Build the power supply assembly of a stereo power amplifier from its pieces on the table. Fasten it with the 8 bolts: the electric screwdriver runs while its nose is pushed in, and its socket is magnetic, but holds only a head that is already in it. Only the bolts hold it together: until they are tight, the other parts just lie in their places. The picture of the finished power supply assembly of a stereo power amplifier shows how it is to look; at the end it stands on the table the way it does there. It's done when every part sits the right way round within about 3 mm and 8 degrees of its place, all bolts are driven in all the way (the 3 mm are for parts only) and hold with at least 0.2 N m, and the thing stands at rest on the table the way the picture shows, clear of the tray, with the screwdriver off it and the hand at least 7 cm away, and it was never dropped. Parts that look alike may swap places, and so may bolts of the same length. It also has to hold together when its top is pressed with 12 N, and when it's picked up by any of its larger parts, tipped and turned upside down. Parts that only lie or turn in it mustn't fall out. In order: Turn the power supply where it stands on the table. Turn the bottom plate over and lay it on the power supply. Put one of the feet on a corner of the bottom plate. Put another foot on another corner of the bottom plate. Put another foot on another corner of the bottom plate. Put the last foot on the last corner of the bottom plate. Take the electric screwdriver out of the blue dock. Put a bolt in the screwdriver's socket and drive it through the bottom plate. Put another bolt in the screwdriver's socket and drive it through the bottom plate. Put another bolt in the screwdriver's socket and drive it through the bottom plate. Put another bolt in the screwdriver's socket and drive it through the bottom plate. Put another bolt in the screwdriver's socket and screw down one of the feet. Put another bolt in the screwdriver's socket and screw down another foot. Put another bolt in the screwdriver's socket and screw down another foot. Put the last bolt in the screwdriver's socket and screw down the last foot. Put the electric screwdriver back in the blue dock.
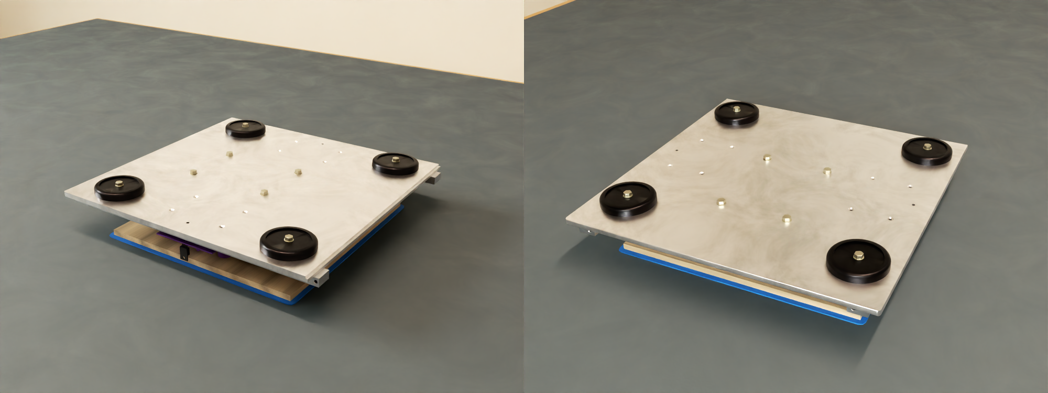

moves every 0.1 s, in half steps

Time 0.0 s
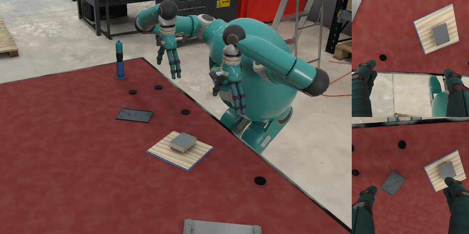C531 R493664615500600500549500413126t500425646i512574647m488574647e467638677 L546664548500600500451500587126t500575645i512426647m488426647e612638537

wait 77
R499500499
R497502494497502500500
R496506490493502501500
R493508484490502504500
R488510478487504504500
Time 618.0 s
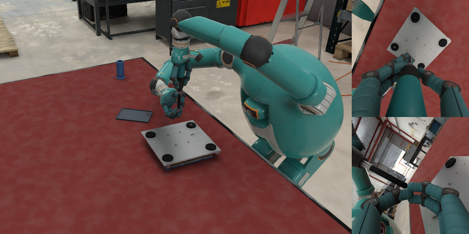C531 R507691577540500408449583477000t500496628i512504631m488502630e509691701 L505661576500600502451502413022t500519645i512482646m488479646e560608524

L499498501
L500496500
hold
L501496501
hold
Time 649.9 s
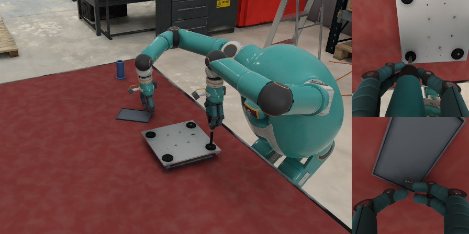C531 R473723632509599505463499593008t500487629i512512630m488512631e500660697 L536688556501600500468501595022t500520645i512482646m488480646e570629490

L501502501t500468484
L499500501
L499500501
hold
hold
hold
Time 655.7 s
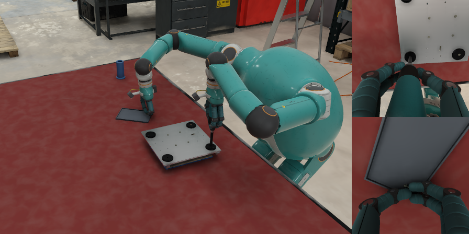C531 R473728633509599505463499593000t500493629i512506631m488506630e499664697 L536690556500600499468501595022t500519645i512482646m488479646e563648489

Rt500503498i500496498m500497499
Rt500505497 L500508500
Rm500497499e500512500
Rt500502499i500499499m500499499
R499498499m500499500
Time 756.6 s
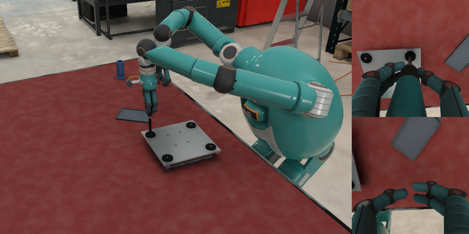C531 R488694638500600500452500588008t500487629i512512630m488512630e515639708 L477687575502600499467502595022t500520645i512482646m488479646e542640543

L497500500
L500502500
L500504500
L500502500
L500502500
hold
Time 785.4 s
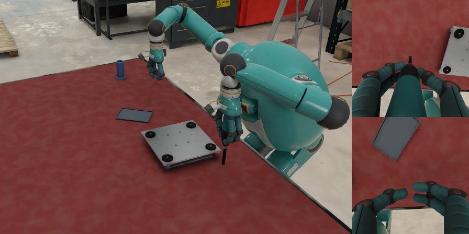C531 R480694654500600500452500588008t500487629i512512630m488512630e508639723 L540669503500600500452500588022t500520645i512482646m488479646e608636484

B499475500
B499473500
B498472500
B498470500
L501498501 B498469500
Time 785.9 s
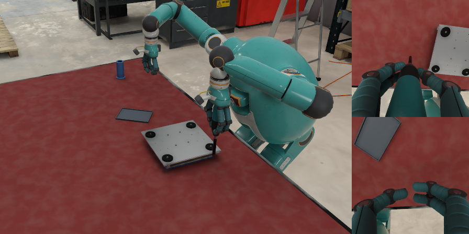C531 R473694668500600500452500588008t500487629i512512630m488512630e501639737 L533669517500600500452500588022t500520645i512482646m488479646e602636498

B498467501
B499466501
B499465500
B498464500
B498463500
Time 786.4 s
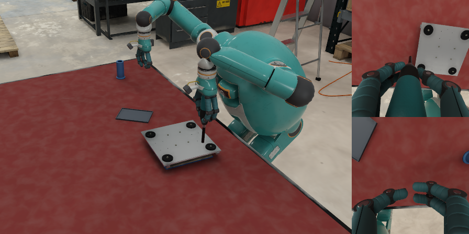C531 R464694685500600500452500588008t500487629i512512630m488512630e493639754 L525669535500600500452500588022t500520645i512482646m488479646e594636515

B498463500
B498462500
B498462501
B498461501
B498460500
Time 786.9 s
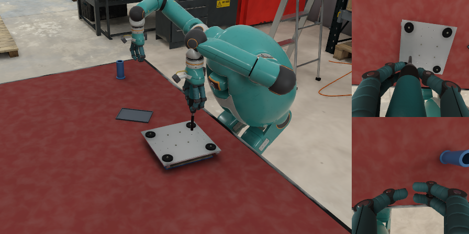C531 R456694702500600500452500588008t500487629i512512630m488512630e483639772 L517669552500600500452500587022t500520645i512482646m488479646e585636534

B498460500
B497460500
B497460500
B498461500
B498461501
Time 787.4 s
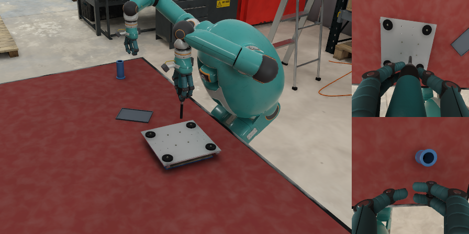C531 R446694724500600500452500588008t500487629i512512630m488512630e474639792 L506669574500600500452500587022t500520645i512482646m488479646e575636554

B498460501
B498461500
B498462500
B498462500
B498463500
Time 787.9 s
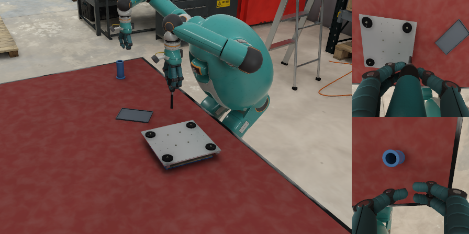C531 R436694743500600500452500587008t500487629i512512630m488512630e464639812 L497669593500600500451500587022t500520645i512482646m488479646e566636573

B498464500
B498464501
B498465501
B499467500
B499468500
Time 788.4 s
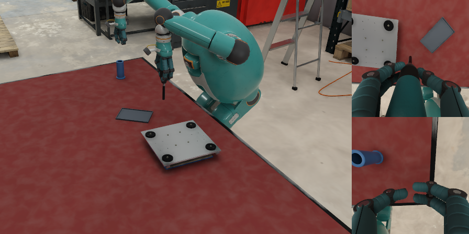C531 R427694761500600500451500587008t500487629i512512630m488512630e455639829 L488669610500600500451500587022t500520645i512482646m488479646e557636591

B498469500
B498471500
B498472500
B499473501
B499475501
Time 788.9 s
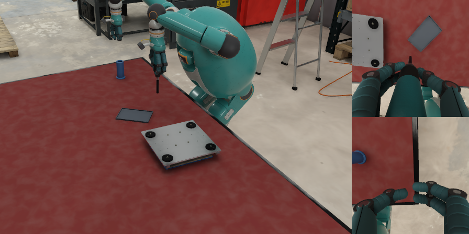C531 R420694775500600500451500587008t500487629i512512630m488512630e448639844 L482669624500600500451500587022t500520645i512482646m488479646e550636605

B499477500
B499479500
B499480500
B499482500
B499484500
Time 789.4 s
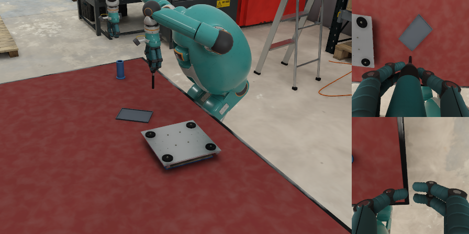C531 R416694784500600500451500587008t500487629i512512630m488512630e443639854 L477669633500600500451500587022t500520645i512482646m488479646e545636616

B499486500
B499488500
B499490500
B500491500
B500493500
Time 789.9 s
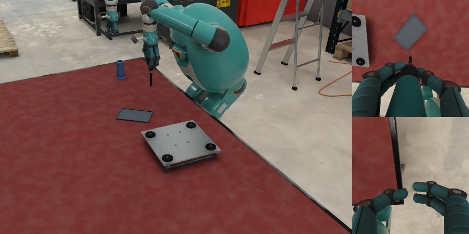C531 R413694790500600500451500587008t500487629i512512630m488512630e440639860 L474669640500600500451500587022t500520645i512482646m488479646e543636622

B500496500
hold
hold
hold
hold
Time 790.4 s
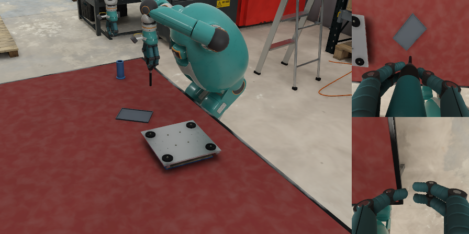C531 R413694790500600500451500587008t500487629i512512630m488512630e439639861 L474669640500600500451500587022t500520645i512482646m488479646e542636622

hold
hold
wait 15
L497498506
L491500519
L479498539
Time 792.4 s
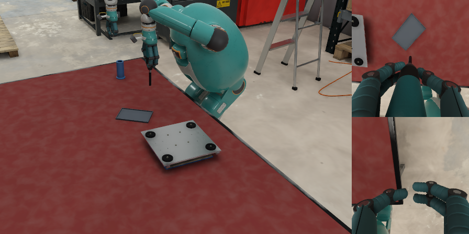C531 R413694790500600500451500587008t500487629i512512630m488512630e439639861 L473669642500600500451500587022t500520645i512482646m488479646e541635623

L464496561
L455494578
L450496585
L449498586e423482526
L450500590499500499500
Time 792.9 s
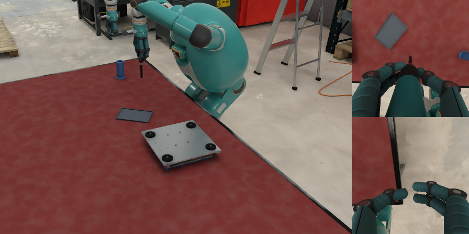C531 R413694790500600500451500587008t500487629i512512630m488512630e439639861 L462669660501600500451500587022t500520645i512482646m488479646e523633627

L451500592
L451502592
L452500589e429486547
L454502589
L454504589
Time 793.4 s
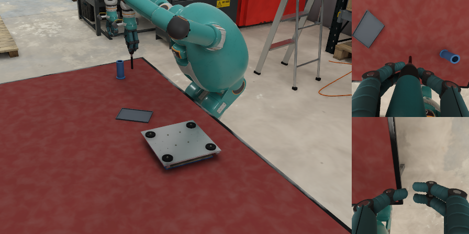C531 R413694790500600500451500587008t500487629i512512630m488512630e439639861 L448670688502600499451501587022t500520645i512482646m488479646e501629640

L454504589500500500500
L454504589e438490569
L454502589
L456500590
L457500586
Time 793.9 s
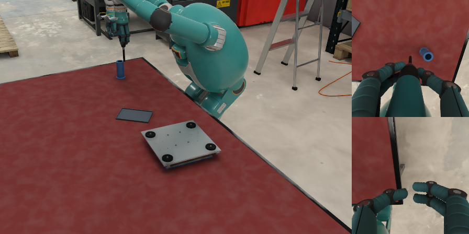C531 R413694790500600500451500587008t500487629i512512630m488512630e439639861 L435671713502600499451502587022t500520645i512482646m488479646e484628659

L462502574500500500500
L473502550
L485500528
L494498511
hold
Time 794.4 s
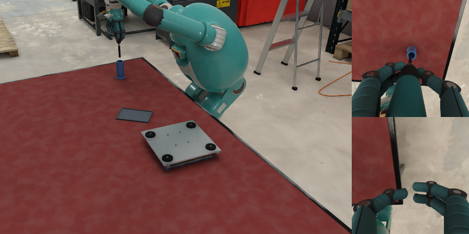C531 R413694790500600500451500587008t500487629i512512630m488512630e439639861 L429672725502600499451502587022t500520645i512482646m488479646e477628672

hold
hold
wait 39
L499502501
L500506503
L500518503
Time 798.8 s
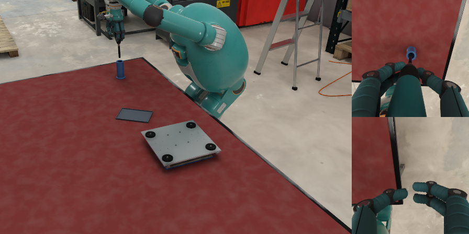C531 R413694790500600500451500587008t500487629i512512630m488512630e439639861 L429672725502600499451502587022t500520645i512482646m488479646e477628671

L500532506
L498544504
L501552501
L501556499e498520489
L501558499
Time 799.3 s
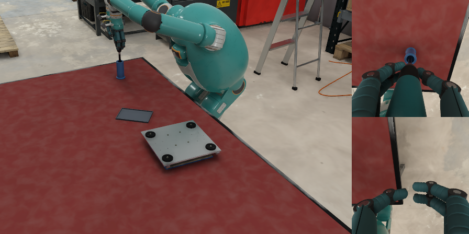C531 R413694790500600500451500587008t500487629i512512630m488512630e439640861 L429685726502600499451502587022t500520645i512482646m488479646e476634669

L500554500
L500548500
L500536500
L500524500
L500510500
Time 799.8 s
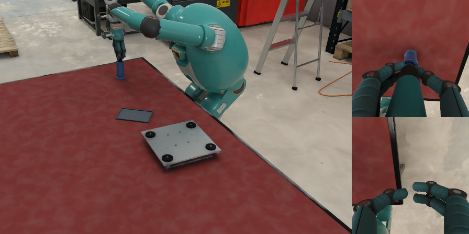C531 R413694790500600500451500587008t500487629i512512630m488512630e439640861 L429697726502600499451502587022t500520645i512482646m488479646e474640668

hold
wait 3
L500498500
L500500500
L500504500
L499504501
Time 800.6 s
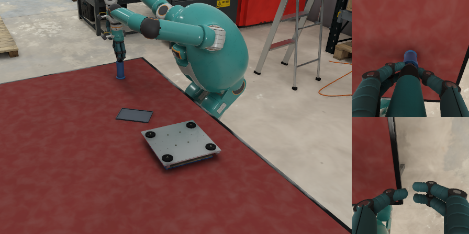C531 R413694791500600500451500587008t500487629i512512630m488512630e439640861 L429699726502600499451502587022t500520645i512482646m488479646e474640668

L499504501
L500502500
L500498500
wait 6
Lt500478490i500515494m500520492
L501500499t500495498i500504499m500505499
Lt500501500i500499500m500499500
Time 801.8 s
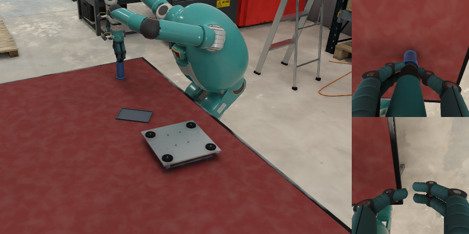C531 R413694790500600500451500587008t500487629i512512630m488512630e439640861 L429699726502600499451502587024t500521646i512482646m488479646e474641668

L500498500t500502500i500498500m500498500
L500498500t500503500i500496500m500497500
Lt500505500i500494500m500495500
Lt500514499i500484499m500485499
Lt500521499i500477499m500478499
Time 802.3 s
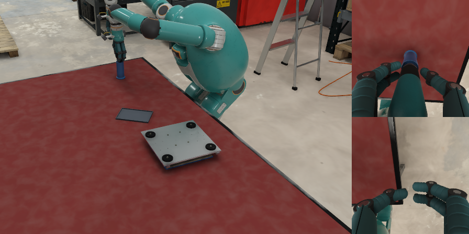C531 R413694790500600500451500587008t500487629i512512630m488512630e439640861 L429699726502600499451502587044t500531646i512471646m488469646e474640668

Lt500522500i500477500m500478500
Lt500514500m500487500
hold
hold
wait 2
L500498500
